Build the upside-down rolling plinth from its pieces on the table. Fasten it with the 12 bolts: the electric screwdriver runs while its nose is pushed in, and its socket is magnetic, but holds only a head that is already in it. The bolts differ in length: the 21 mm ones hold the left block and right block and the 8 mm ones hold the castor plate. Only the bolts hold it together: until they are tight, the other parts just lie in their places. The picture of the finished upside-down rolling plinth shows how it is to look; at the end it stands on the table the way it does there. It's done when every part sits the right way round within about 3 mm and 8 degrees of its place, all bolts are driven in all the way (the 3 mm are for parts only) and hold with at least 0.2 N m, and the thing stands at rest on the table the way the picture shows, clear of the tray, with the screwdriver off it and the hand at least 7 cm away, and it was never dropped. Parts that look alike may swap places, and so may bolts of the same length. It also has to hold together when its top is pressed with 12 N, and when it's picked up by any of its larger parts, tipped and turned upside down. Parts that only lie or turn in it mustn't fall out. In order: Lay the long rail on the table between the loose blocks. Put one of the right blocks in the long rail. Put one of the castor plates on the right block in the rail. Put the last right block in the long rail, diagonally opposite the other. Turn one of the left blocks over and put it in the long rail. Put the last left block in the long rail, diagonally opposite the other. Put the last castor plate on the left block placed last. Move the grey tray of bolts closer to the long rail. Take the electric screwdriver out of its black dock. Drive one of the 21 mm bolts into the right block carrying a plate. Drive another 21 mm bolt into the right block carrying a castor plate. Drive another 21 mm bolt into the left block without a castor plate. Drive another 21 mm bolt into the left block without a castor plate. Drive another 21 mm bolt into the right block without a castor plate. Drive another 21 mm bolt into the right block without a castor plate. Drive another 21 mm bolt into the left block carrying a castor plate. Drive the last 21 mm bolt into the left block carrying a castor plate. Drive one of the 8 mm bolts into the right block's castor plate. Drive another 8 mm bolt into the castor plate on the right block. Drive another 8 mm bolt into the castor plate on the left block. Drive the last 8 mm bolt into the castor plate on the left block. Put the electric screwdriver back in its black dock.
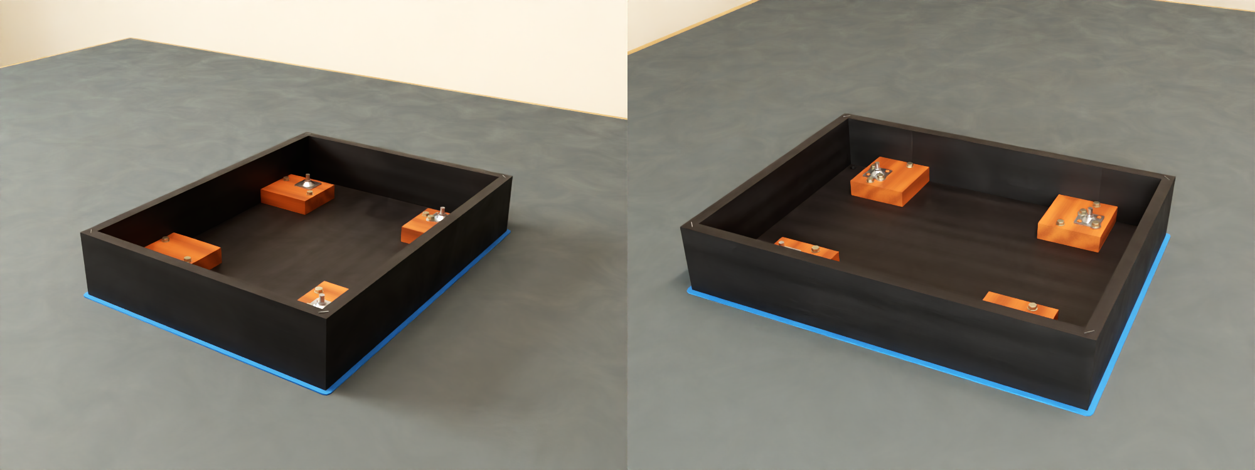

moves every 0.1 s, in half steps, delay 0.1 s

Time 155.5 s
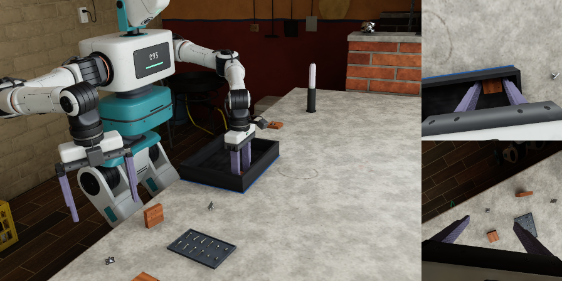C522 R434622453503600503590496544128e372563497 L519655549502600501451501413062e513575623

R495486487495500503500e505486502
R494490490497502504500
R496490493497502504500
R497496495
R498498497498500501500
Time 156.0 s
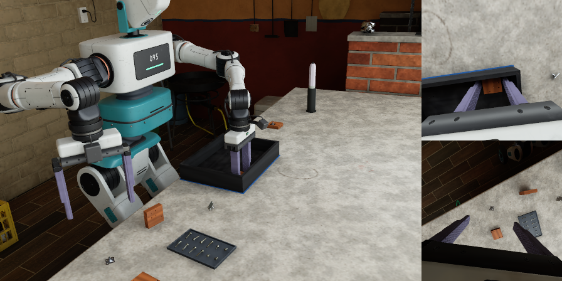C522 R433619450500600500590500543128e374561497 L519655549502600501451501413062e513576623

hold
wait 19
R500500500500500500488
R500504500 L500492500
R500512500500500500460 L499482503
R498526501500500500460 L501464502
